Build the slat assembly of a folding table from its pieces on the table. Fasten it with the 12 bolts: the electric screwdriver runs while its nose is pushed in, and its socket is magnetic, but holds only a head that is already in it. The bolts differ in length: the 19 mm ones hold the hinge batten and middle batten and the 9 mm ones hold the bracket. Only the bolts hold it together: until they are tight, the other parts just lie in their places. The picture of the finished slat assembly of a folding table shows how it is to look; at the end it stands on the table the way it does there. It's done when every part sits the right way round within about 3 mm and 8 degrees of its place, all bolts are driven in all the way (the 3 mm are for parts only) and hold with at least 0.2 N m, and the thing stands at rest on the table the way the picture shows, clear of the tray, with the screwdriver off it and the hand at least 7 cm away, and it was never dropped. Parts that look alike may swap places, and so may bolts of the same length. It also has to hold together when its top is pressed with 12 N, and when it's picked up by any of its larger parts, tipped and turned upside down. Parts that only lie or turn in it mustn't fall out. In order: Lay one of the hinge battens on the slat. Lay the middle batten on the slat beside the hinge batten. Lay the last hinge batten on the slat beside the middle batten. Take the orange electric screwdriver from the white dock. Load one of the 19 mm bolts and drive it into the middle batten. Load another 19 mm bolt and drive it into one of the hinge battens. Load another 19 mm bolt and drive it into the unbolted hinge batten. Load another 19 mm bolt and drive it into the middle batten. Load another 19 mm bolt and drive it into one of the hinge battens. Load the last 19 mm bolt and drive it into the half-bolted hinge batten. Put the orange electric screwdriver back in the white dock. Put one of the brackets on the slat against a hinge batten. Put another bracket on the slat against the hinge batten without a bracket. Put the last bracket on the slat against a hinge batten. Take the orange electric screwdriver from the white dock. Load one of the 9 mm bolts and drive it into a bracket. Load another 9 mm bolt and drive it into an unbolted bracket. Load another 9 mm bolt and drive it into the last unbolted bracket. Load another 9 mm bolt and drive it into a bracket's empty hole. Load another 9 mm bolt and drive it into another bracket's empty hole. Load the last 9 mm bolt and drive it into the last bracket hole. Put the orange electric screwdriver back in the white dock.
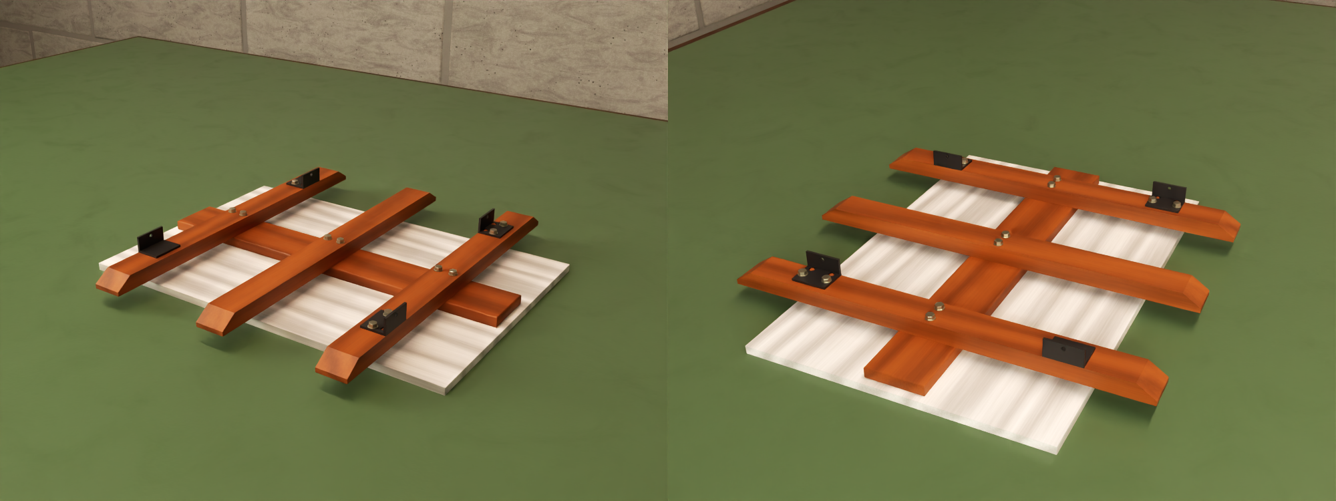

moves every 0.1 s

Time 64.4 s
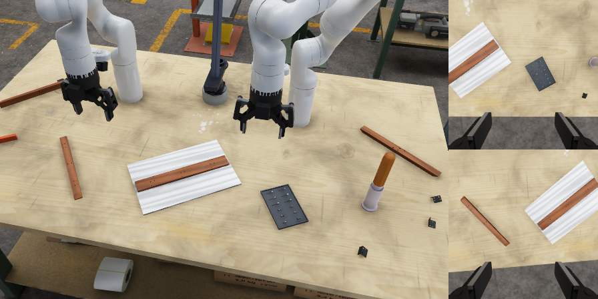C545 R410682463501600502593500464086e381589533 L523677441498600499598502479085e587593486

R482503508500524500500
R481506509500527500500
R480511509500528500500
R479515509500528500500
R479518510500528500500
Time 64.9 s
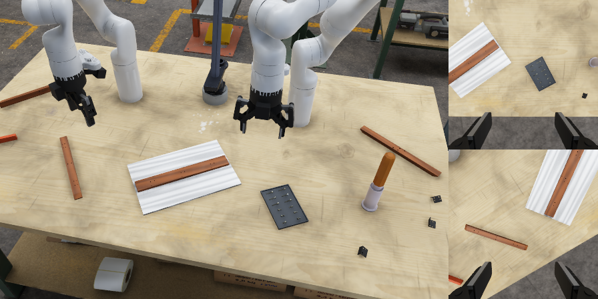C545 R400686467502600502568500427086e382586540 L523677441498600499598502479085e587593486

R480519510500528500460
R481520510499528500460
R482521509499529500460
R482521509500528500500
R482521509500528500475
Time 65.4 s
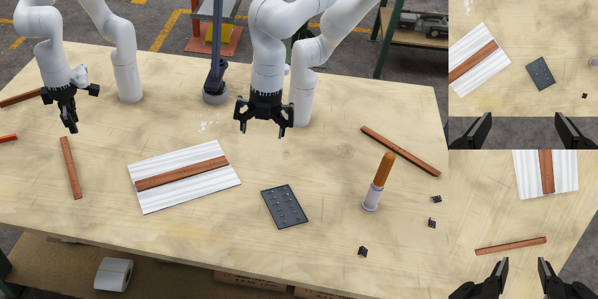C545 R390699473502600500515500401046e382585542 L523677441498600499598502479085e587593486

R483522509500528500500
R483522508499528500500
R483523508499528500500
R484523508500528500500
R485523507500528500500
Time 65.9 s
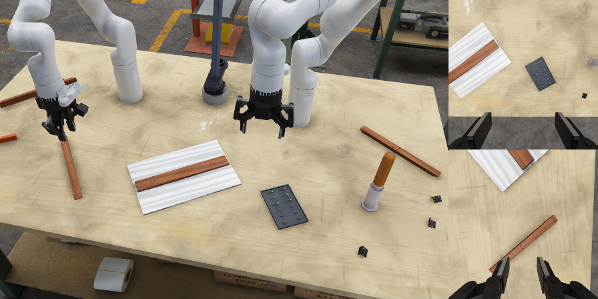C545 R381711477502600499463500407041e382586541 L523677441498600499598502479085e587593486

R485524507500528500500
R485525507499528500500
R487526507500528500500
R489526506500528501500
R490526506500527501500
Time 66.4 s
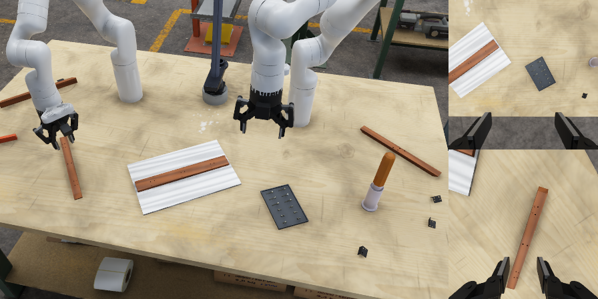C545 R374725480501600499421500439041e380589535 L523677441498600499598502479085e587593486

R492525505499524500500
R494523503499519500500
R496518502500512501500
R498511500500505501500
R500505500
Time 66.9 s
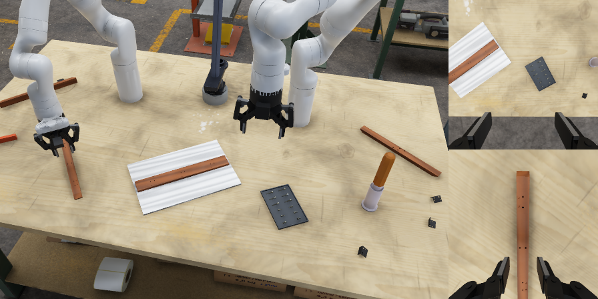C545 R371735481501600498408500461041e379592528 L523677441498600499598502479085e587593486

R500502501
hold
hold
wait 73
R500502500
R500505500
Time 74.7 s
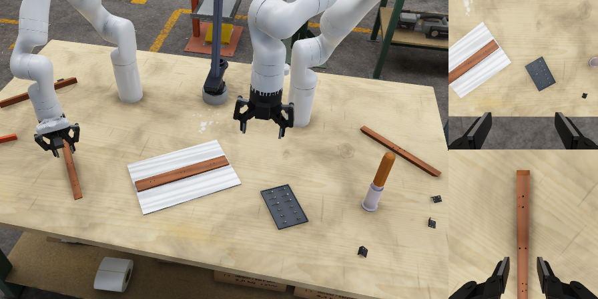C545 R371735481500600498408499461041e379592528 L523677441498600499598502479085e587593486

R501510500
R501516500
R500520501
R499521501
R500519500
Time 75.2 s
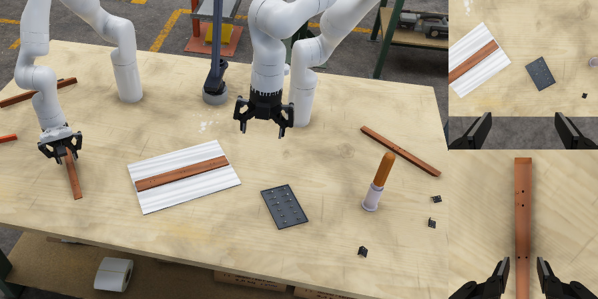C545 R371745481500600498408500461041e377597521 L523677441498600499598502479085e587593486

R501515501
R500509500
R499504499
R500502500
R500501500
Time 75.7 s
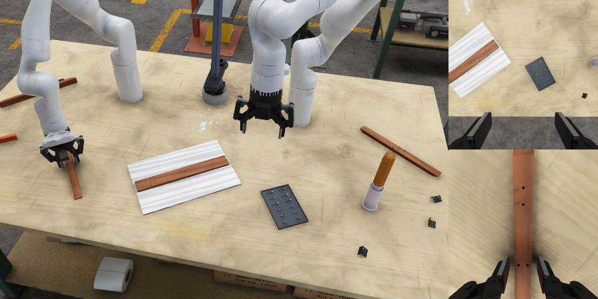C545 R371748481500600498408499461041e376599518 L523677441498600499598502479085e587593486

hold
hold
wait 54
R500500500500501500460
hold
R500500500500500500500
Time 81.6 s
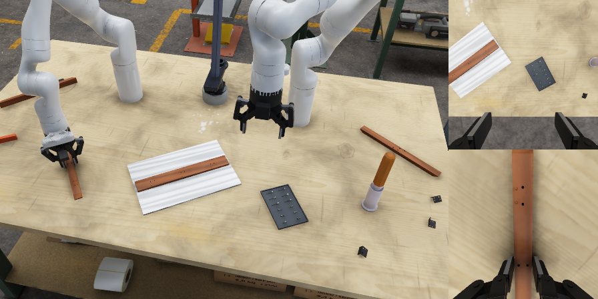C545 R371748481500600498408499461024e376600518 L523677441498600499598502479085e587593486

hold
hold
R500499500
R500497500
R500493500
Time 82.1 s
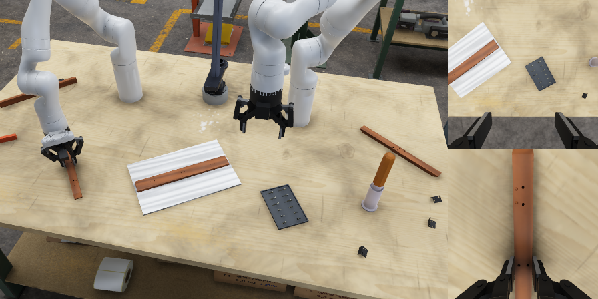C545 R371748482500600498408499461024e376599518 L523677441498600499598502479085e587593486

R500490500
R500487500
R500487499
R500489499
R500493500
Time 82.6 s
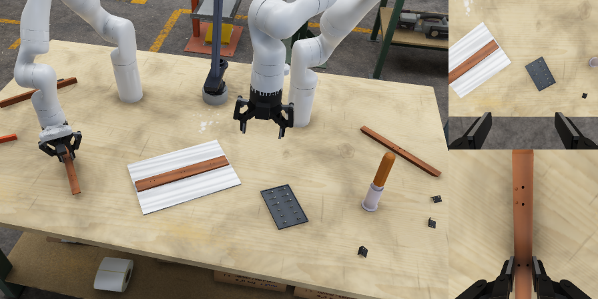C545 R371742481500600498408499461024e378596523 L523677441498600499598502479085e587593486

R500496500
hold
hold
hold
hold
hold
hold
hold
hold
hold
R500499500
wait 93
R503496500 L502498501500497500500
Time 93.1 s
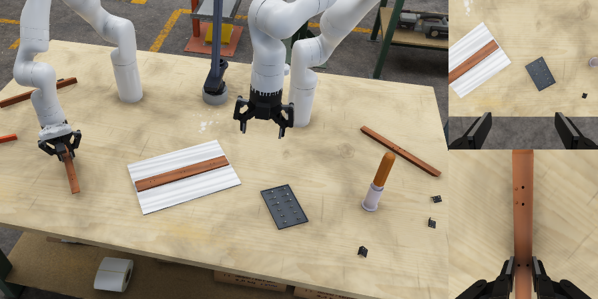C545 R371741481500600498408499461024e378595523 L523677441498600499598502479085e587593486

R507491500 L506496503500494500500
R516483499 L512493507500488500500
R524478499 L518490510500481500500
R532475499 L523490513500476500500
R538476500 L527493515500474500500
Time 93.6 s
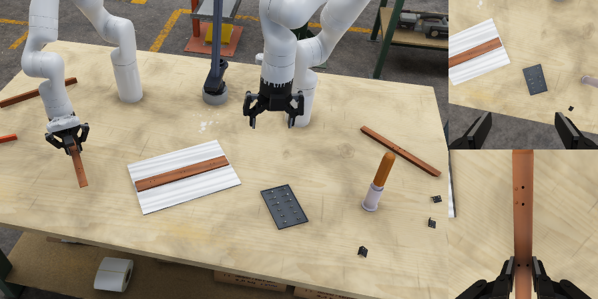C545 R381732481500600498408499461024e385590529 L530673445498600498600502507085e589588496

R543480500 L529497518500473500500
R545485500501501500500 L530501518500473500500
R547488501 L531505518501473500500
R547489500 L532506518501472501500
R548491500 L532507518500472501500
